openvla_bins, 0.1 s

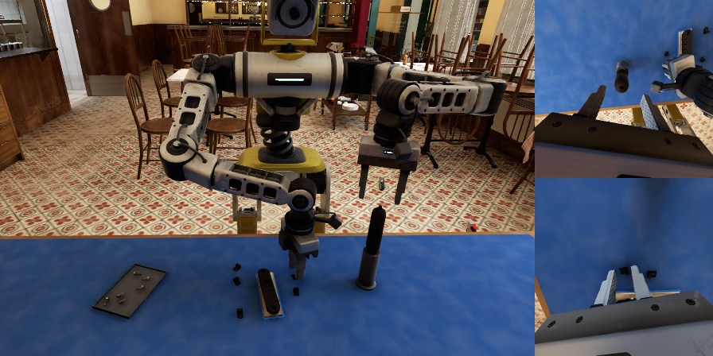R 71 223 823, -2 90 44, 35 42 -84, 26. L 240 36 714, -2 90 44, -95 -15 26, 62. Base. Camera 588, 2 -90 -44

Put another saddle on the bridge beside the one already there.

128 129 129 128 128 128 61 128 128 128 128 128 128 144 128 128 128
